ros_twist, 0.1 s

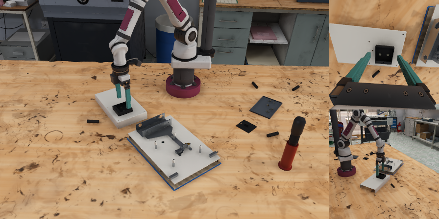R 231 -256 83, 0 0 -100, 82 57 0, 80. Camera 1276 -46 815, -80 -3 -60, -4 100 0

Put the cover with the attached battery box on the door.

twist: {linear: {x: 0.001, y: -0.001, z: -0.059}, angular: {x: 0.00, y: 0.00, z: 0.00}}
gripper: {position: 0.073}
